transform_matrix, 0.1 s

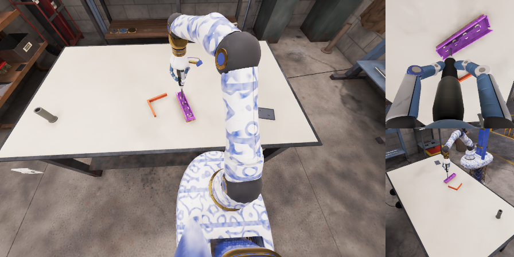R 582 181 181, 3 3 -100, -69 72 0, 22, tips 0 -19 146, 17 9 146, -16 10 146. Base. Camera 6 148 700, 48 -2 -88, -5 -100 0
matrix: -0.721 -0.693 0.028 0.582 -0.692 0.721 0.026 0.181 -0.038 -0.001 -0.999 0.181; gripper: 0.022; thumb: 0.000 -0.019 0.146; index: 0.017 0.009 0.146; middle: -0.016 0.010 0.146
base: 0.000 0.000 0.000

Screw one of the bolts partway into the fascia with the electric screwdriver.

matrix: -0.720 -0.693 0.028 0.582 -0.692 0.721 0.026 0.179 -0.039 -0.001 -0.999 0.179; gripper: 0.007; thumb: -0.001 0.005 0.133; index: -0.009 -0.005 0.129; middle: 0.011 -0.008 0.126
